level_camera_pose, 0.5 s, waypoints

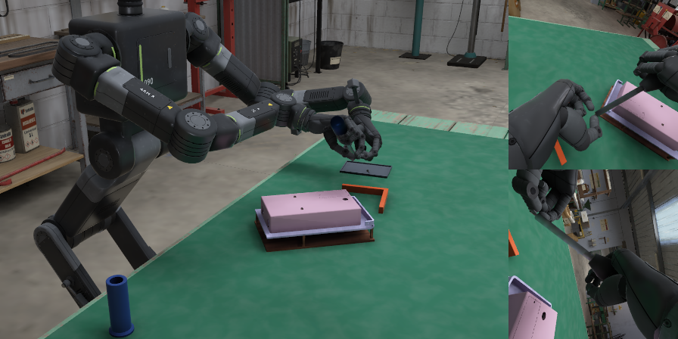R 243 532 1438, 42 65 -63, 89 -41 17, 0, tips 16 43 122, 23 55 124, 6 54 123, -10 37 75, -23 36 73. L 267 589 1570, -55 61 -57, -79 -16 59, 2, tips 17 -34 106, 18 -60 108, 7 -43 74, -10 -40 66, -21 -39 59. Base. Camera 719, 0 37 93, 100 1 0
R561633610542565437589459517000t500500500i500500500m500500500r500500500l500500500 L567647643445561443421484559002t500500500i500500500m500500500r500500500l500500500 B500500500

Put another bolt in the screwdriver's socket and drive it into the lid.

R560629607540562432591464520000i500498500r500503490l502503486 L569645645445561443421484559003t500501500
